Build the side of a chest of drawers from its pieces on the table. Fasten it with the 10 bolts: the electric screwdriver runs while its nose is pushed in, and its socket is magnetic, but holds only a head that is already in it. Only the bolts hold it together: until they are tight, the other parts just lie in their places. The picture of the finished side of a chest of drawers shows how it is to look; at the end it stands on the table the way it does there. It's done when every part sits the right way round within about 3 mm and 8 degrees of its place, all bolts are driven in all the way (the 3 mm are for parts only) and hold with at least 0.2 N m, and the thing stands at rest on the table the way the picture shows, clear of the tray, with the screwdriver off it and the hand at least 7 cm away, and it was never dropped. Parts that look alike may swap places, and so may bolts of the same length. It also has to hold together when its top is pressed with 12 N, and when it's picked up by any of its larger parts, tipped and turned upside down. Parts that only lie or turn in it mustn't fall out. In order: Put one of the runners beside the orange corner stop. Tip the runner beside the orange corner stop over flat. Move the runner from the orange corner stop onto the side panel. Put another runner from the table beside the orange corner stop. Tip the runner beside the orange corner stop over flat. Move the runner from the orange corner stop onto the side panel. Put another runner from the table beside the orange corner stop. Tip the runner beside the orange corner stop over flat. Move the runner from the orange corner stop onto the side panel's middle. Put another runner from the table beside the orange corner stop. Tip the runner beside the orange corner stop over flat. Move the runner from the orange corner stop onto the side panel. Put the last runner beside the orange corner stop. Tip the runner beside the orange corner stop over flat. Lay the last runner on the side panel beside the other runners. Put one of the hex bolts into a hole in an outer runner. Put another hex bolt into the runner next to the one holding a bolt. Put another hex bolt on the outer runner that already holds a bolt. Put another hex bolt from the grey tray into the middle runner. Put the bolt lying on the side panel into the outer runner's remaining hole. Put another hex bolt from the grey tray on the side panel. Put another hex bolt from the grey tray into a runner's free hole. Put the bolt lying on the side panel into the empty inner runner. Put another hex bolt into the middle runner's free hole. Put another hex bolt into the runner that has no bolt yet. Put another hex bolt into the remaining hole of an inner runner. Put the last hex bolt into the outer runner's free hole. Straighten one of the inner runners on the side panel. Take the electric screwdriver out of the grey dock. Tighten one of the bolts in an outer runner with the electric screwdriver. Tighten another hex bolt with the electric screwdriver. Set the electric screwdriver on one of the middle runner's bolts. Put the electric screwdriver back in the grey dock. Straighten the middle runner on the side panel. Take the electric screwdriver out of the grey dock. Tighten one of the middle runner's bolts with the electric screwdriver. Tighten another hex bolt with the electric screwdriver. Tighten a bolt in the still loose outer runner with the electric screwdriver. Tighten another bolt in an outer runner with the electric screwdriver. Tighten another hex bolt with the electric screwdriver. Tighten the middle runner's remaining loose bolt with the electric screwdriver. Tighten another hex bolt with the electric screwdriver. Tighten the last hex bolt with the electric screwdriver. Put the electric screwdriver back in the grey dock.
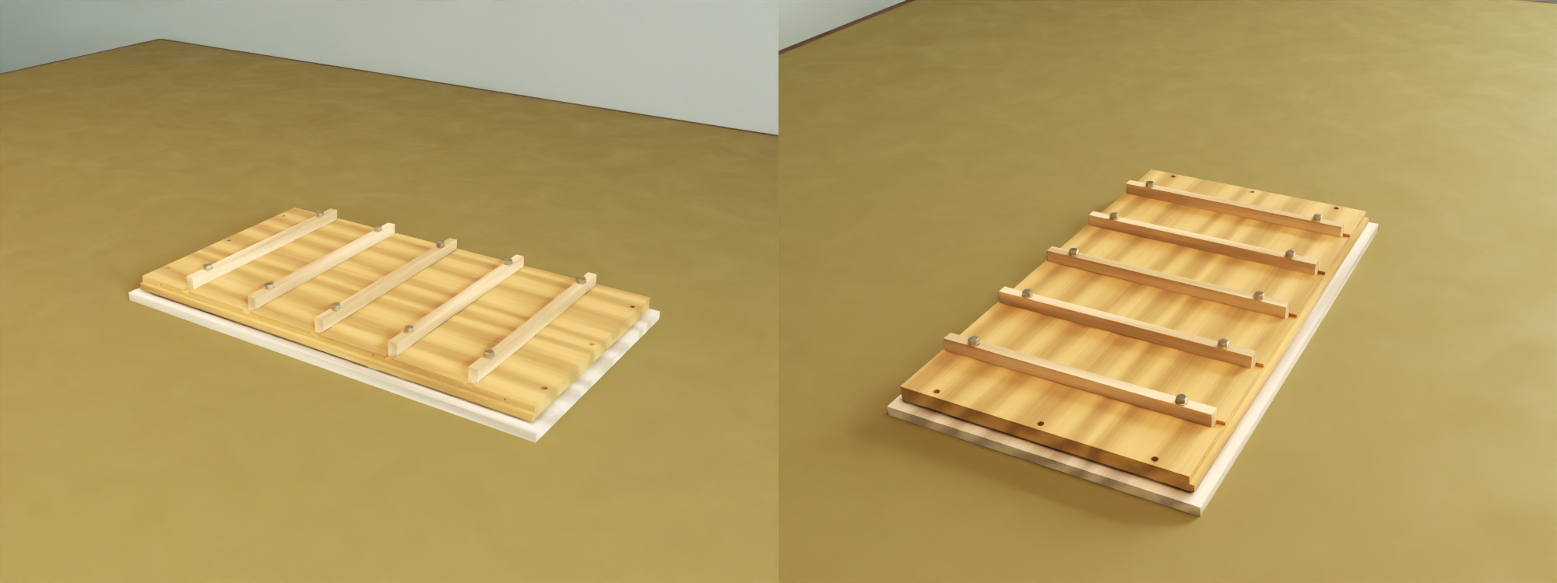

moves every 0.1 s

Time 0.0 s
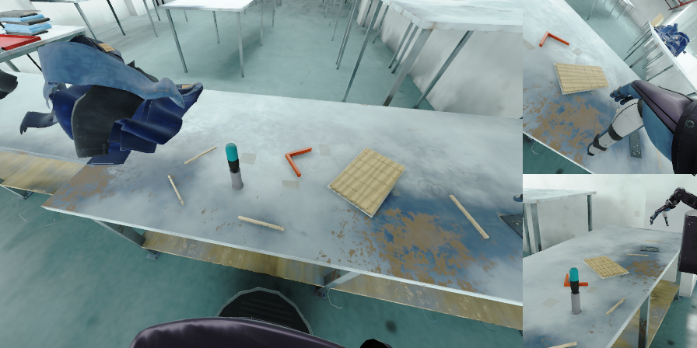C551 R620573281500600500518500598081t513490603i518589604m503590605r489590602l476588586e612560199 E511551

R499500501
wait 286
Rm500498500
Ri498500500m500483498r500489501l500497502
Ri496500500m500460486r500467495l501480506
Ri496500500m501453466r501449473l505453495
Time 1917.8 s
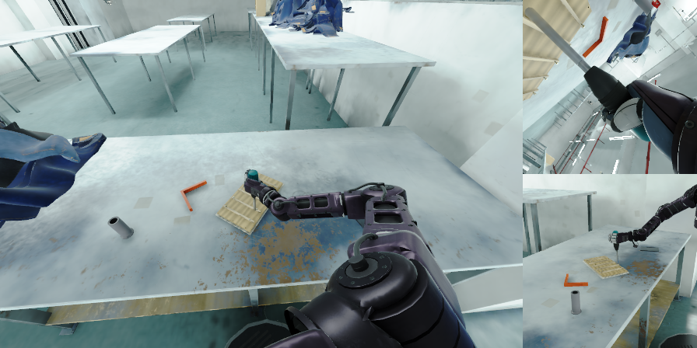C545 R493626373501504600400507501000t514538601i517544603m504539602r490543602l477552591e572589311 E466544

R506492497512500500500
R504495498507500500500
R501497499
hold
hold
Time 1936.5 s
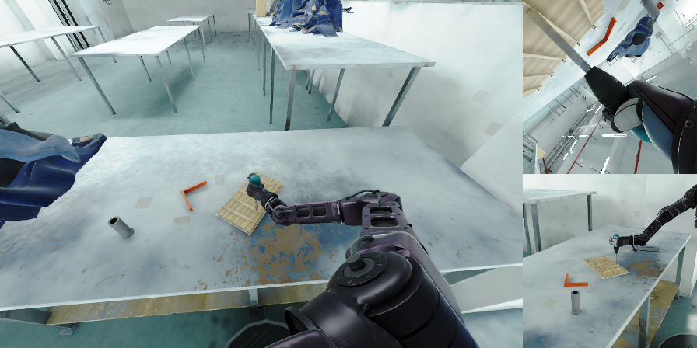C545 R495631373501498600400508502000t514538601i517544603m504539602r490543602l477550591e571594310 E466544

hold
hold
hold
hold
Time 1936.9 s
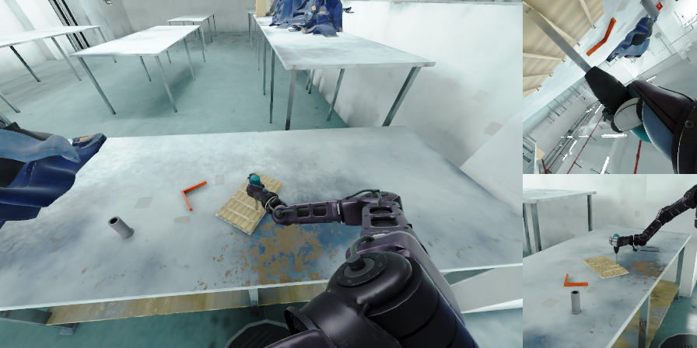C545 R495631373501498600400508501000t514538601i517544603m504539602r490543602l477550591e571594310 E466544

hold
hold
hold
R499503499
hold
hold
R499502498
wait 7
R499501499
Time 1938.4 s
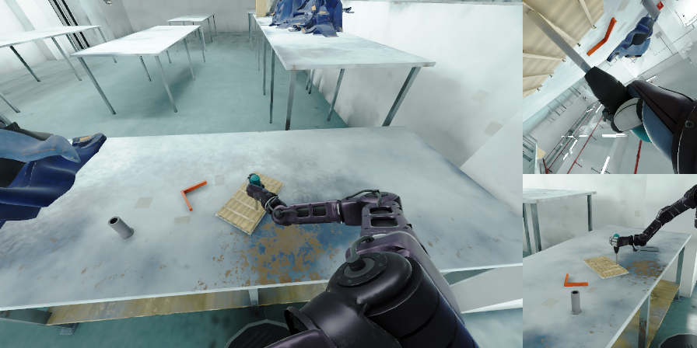C545 R495631373501498600400508502000t514538601i517544603m504539602r490543602l477550591e571594310 E466544

R499500500i499483491
R500500503497500500500
R500501506494500500500
R500502509492500500500
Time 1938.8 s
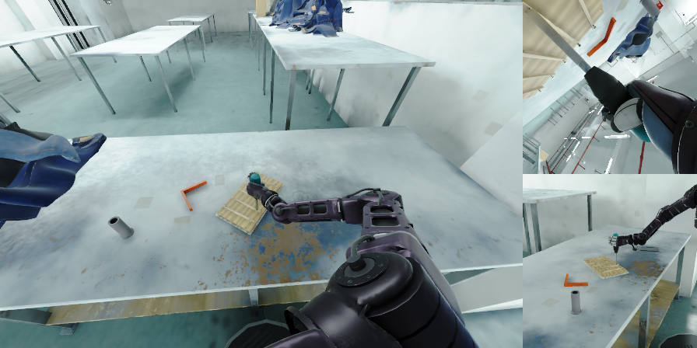C545 R495631375501502600400508501000t514538601i518544603m504539602r490543602l477550591e571593310 E466544

R500503511491500500500l500498499
R499504511490500500500
R499504511490500500500
R499504510490500500500
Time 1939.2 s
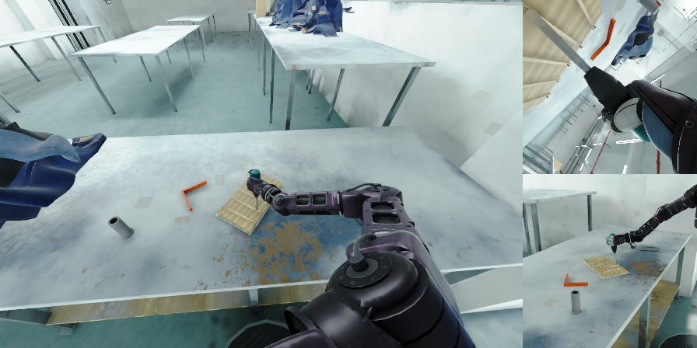C545 R495633379502514599400508500000t514538601i518544603m504539602r490543602l477549591e571590312 E466544

R499505511490500500500l501500500
R500506511490500500500
R500506511489500501500
R500505511490500500500
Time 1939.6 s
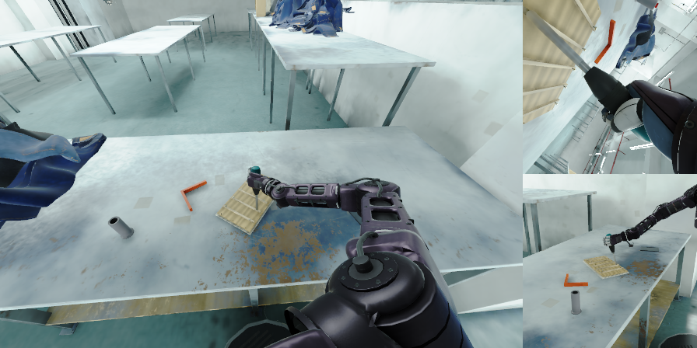C545 R495636384501530595400507499000t514538601i518544603m504539602r490543602l478550591e569588315 E466544

R500504509492500500500
R499501505494500500500
R499497500
R499495498i498482490
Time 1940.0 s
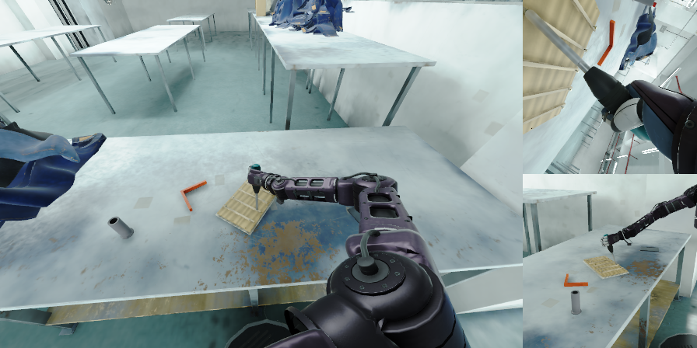C545 R495637387502539592400507499000t514538601i518544603m504539602r490543602l478550591e568586316 E466544

hold
hold
hold
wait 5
Rl499500500
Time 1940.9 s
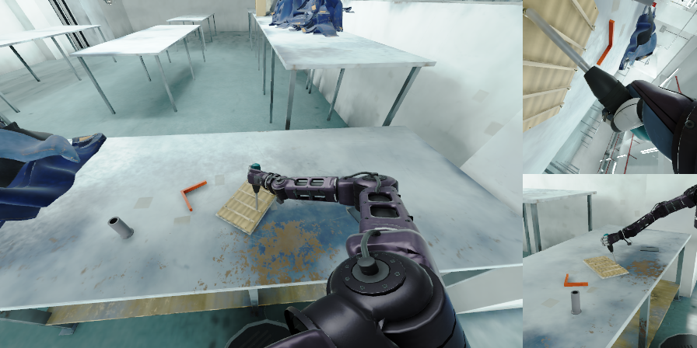C545 R495637387502538592400507499000t514538601i517544603m504539602r490543602l478550591e568586316 E466544

R499495499
R500491499
R502487498503500500500l500499500
R504486497507500500500
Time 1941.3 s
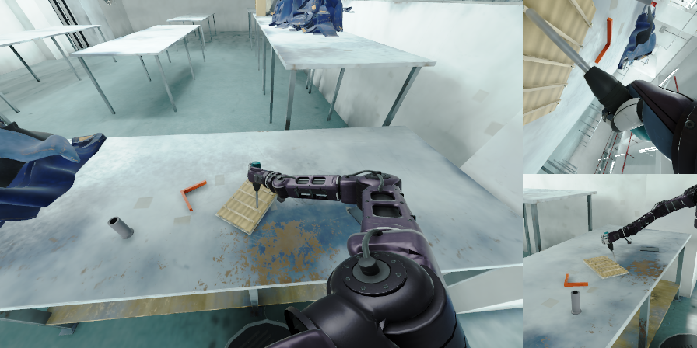C545 R495633387502535594400507499000t514538601i517544603m504539602r490543602l477550591e569584316 E466544

R507487496511500500500
R510488496515500500500
R511489495517500500500
R511490495517500500500l501499500
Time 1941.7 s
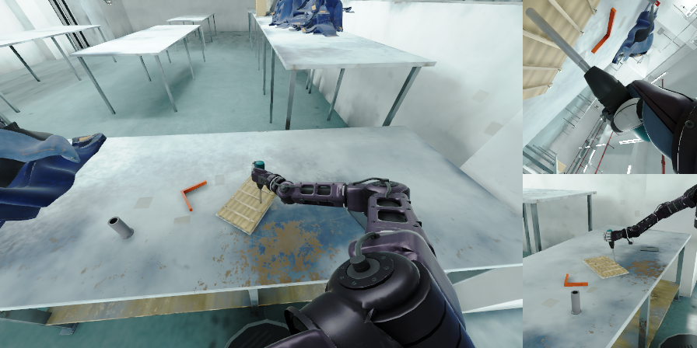C545 R499629386501517598400507500000t514538601i517544603m504539601r490543602l477550591e573587312 E466544

R509491496516500500500e505505494
R507492496514500500500
R504495497509500500500
hold
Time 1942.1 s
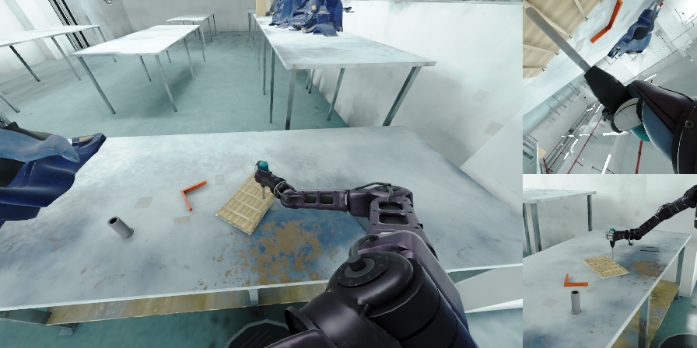C545 R502625385501497600400507501000t514538601i517544603m504539601r490543602l478550591e574589310 E466544

R500498499501500500500
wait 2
Rl499500500
hold
R499499498
Rl500499500
hold
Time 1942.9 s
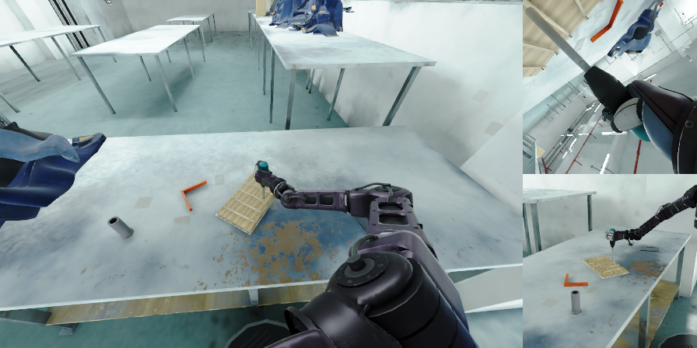C545 R502625385501497600400507501000t514538601i517544603m504539601r490543602l477551591e574589310 E466544

hold
hold
hold
Rl501499500
hold
hold
hold
hold
hold
hold
hold
hold
Rl500499500
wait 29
Rl500498499
hold
Rl500499500
hold
hold
hold
hold
hold
hold
hold
hold
hold
hold
hold
hold
R500500499
R500502499
R500503499l501498500
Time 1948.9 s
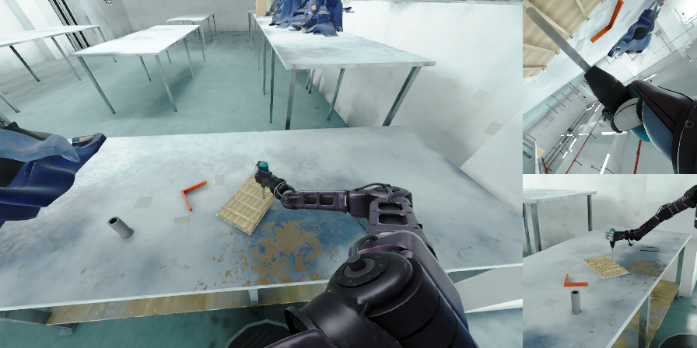C545 R502626385501497600400507501000t514538601i517544603m504539601r490543602l477550591e574589310 E466544

R500502499
R500501499
hold
hold
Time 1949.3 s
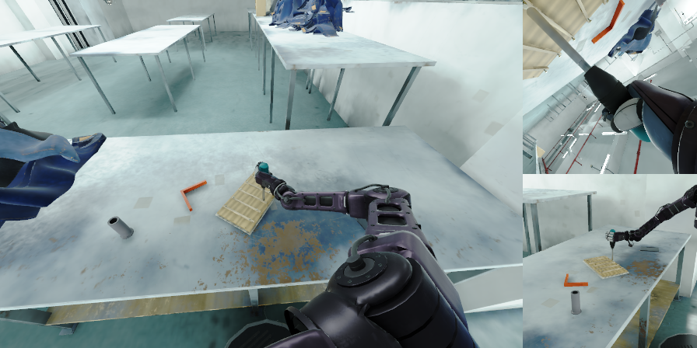C545 R502627385501497600400507501000t514538601i517544603m504539601r490543602l478550591e574590310 E466544

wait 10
R499500499
R499501499
R499502499
R500502499
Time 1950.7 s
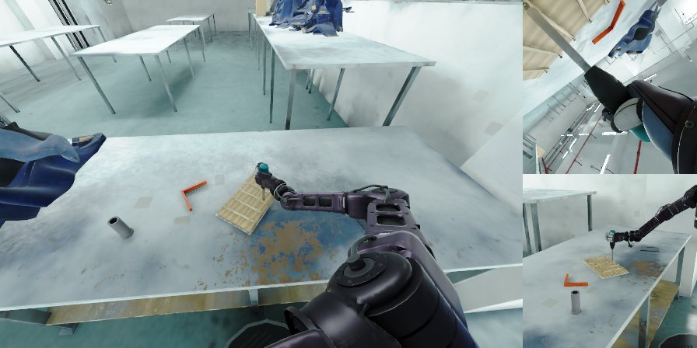C545 R502628385501497600400507501000t514538601i517544603m504539601r490543602l478550591e573590310 E466544

R500502498
R499503498
hold
R499503499
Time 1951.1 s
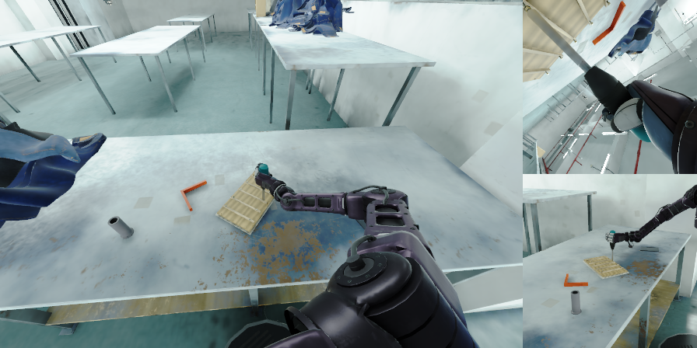C545 R502628385501497600400507501000t514538601i517544603m504539601r490543602l477550591e573591310 E466544

hold
hold
hold
hold
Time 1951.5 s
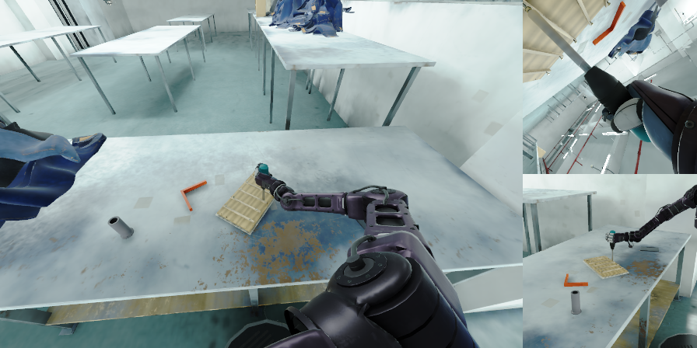C545 R502629385501497600400507501000t514538601i517544603m504539601r490543602l477550591e573591310 E466544

R499502499
Rl500498499
hold
Rl500499500
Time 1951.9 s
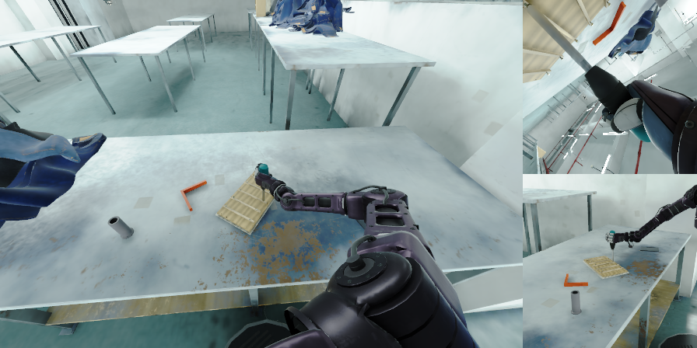C545 R502629385501497600400507501000t514538601i517544603m504539601r490543602l477549591e573591310 E466544

R499502499
hold
R500502499
R500502499l501498499
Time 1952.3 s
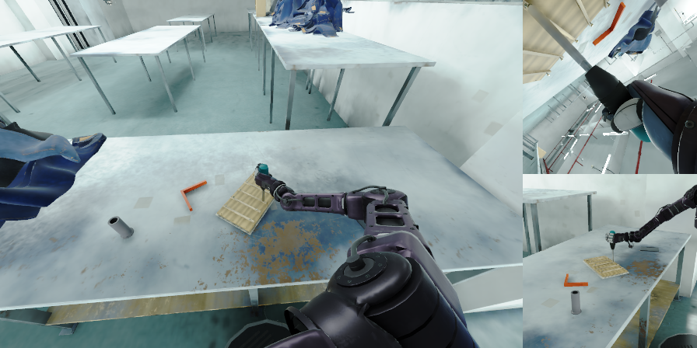C545 R502629385501498600400507501000t514538601i517544603m504539601r490543602l477550591e573591310 E466544

hold
hold
hold
Rl500500501
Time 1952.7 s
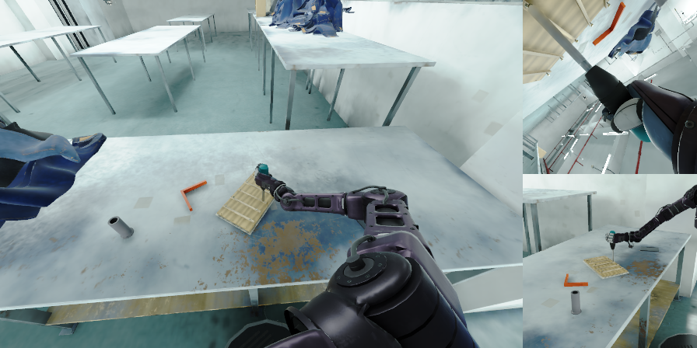C545 R502629385501498600400506501000t514538601i517544603m504539601r490543602l477549591e573591310 E466544

R499502499
Rl500499500
R500502500l501498499
hold
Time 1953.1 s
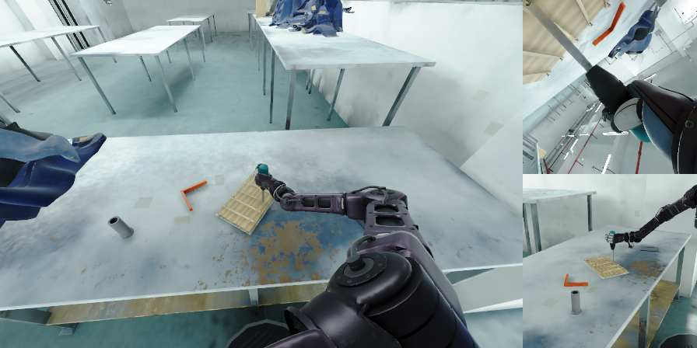C545 R502629385501498600400506501000t514538601i517544603m504539601r490543602l477549591e573591310 E466544

R500502499
hold
hold
Rl500500501
hold
R500502500l500499500
Rl501498499
hold
R499502499
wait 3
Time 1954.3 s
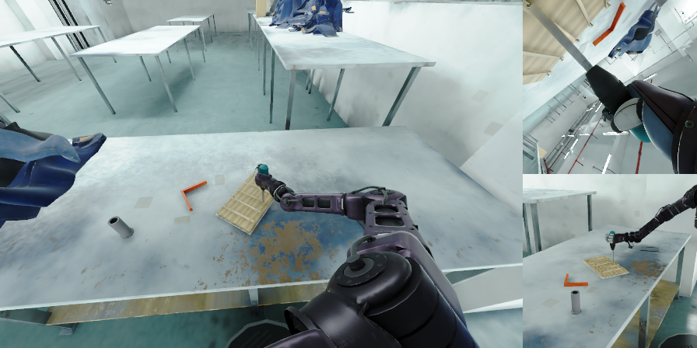C545 R502629385501498600400506501000t514538601i517544603m504539601r490543602l478549591e573592310 E466544

hold
Rl499500500
hold
hold
Rt504518492l501499500
R500503499
hold
R500502499t504519491
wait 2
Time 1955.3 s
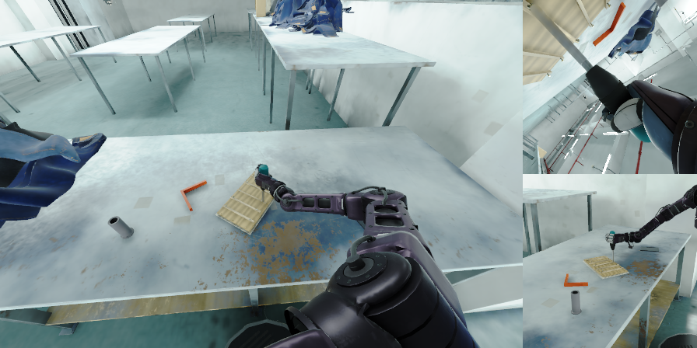C545 R502630385501498600400506502000t514538601i517544603m504539601r490543602l477549591e573592310 E466544

hold
hold
Rl500499500
hold
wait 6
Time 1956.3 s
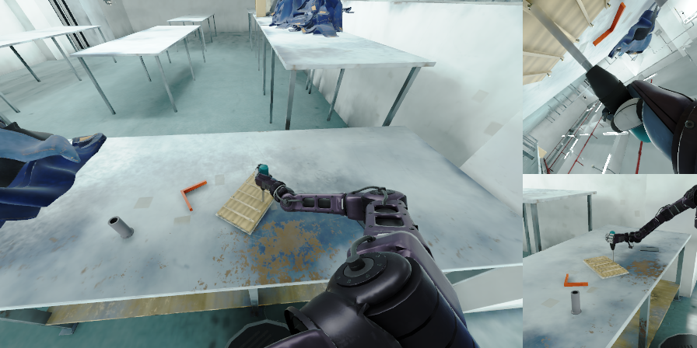C545 R502630385501498600400506501000t514538601i517544603m504539601r490543602l477549591e573592310 E466544

hold
hold
hold
hold
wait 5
